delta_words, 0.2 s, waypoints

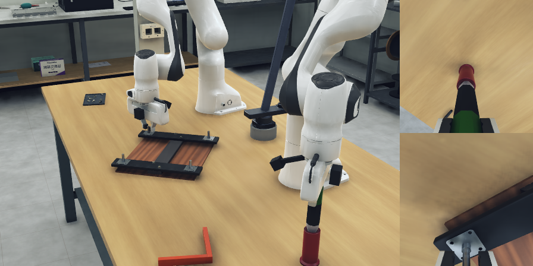R -201 737 1817, -1 100 -1, 71 0 -71, 26. L 257 606 1057, -3 100 0, 37 1 93, 30. Camera 789, 0 39 92, 100 1 0

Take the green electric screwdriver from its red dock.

R left 2 up 19 away 3 cw 1 L right 1 up 24 near 1 close 29
